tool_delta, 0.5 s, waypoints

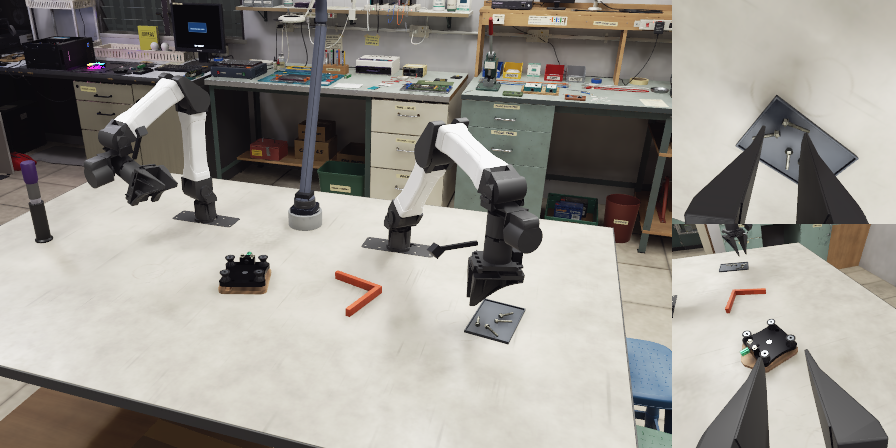R -418 554 1459, 74 33 -59, -57 -17 -81, 37. L 282 697 1153, -2 100 -4, 3 4 100, 34. Camera 777, 0 41 91, 100 1 0

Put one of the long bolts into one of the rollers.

R500500500 L402549515496497441500
